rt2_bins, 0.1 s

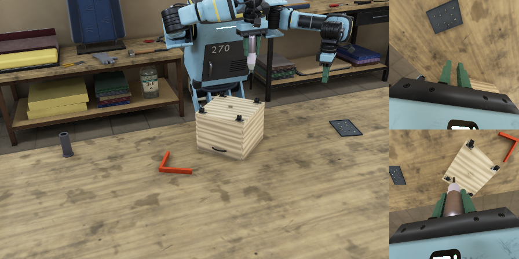R 495 -61 1166, 0 0 -100, 3 -100 0, 32. L 516 273 1012, 0 -1 -100, 73 -68 0, 15. Base. Camera 1852 -671 1622, -85 23 -47, 28 96 -5

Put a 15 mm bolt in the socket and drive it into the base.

0 128 128 128 128 128 128 255 128 128 128 128 128 128 220 129 139 128
